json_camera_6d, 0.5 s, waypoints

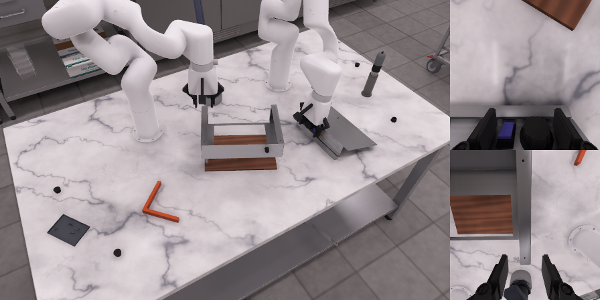R -77 -178 1266, -1 67 74, -100 1 -2, 50. L 344 -94 1416, -12 71 69, -51 -64 57, 80. Camera 1049, 0 -66 -75
{"right": {"position": [-0.077, -0.178, 1.266], "rotation": [0.019, 0.743, -0.669, -1.000, 0.009, -0.018], "gripper": 0.050}, "left": {"position": [0.344, -0.094, 1.416], "rotation": [-0.854, 0.284, -0.436, -0.507, -0.643, 0.574], "gripper": 0.080}}

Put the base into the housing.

{"right": {"position": [-0.076, -0.179, 1.266], "rotation": [0.020, 0.743, -0.670, -1.000, 0.009, -0.019], "gripper": 0.050}, "left": {"position": [0.344, -0.094, 1.416], "rotation": [-0.854, 0.284, -0.436, -0.507, -0.643, 0.574], "gripper": 0.054}}
